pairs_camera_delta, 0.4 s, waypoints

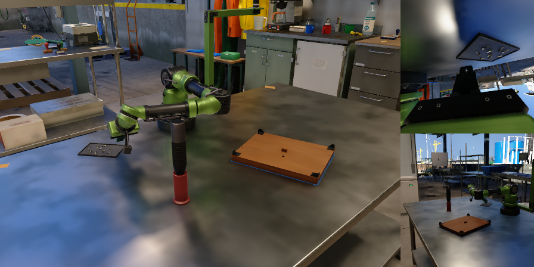R -296 13 1166, -36 33 87, -88 20 -44, 5. Camera 534, -2 -91 -40

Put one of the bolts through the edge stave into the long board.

position x=+95 y=-4 z=-53 rotation rx=-16.5 ry=-9.3 rz=-16.4 grip=-5
